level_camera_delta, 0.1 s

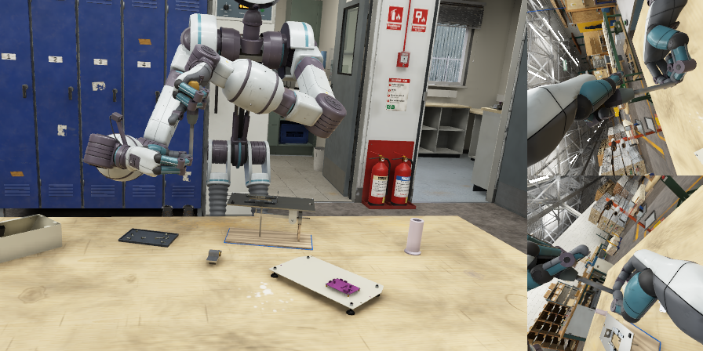R -172 268 1217, 94 1 34, 33 14 -93, 0, tips 22 50 133, 28 66 136, 9 55 86. L -127 130 1174, 62 43 -66, 71 5 70, 0, tips 85 -118 98, 31 -41 87, 7 -44 69. Base. Camera 532, 2 24 97, 100 -6 0

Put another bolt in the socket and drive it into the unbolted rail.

R500510500500500500501t504504497i501496498m500500497 L500502500499500499500t499500501i501499495m500496499
